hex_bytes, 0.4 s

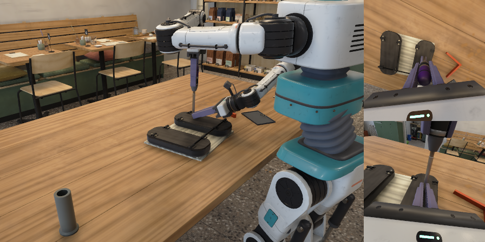R 63 506 1223, -81 44 40, 44 -1 90, 7. L 52 359 1231, -1 100 0, 17 0 99, 32. Base. Camera 565, 0 40 92, 100 0 0

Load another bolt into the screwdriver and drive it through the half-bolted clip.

800800800800800800EEA8127F479C800800800FFF800800800
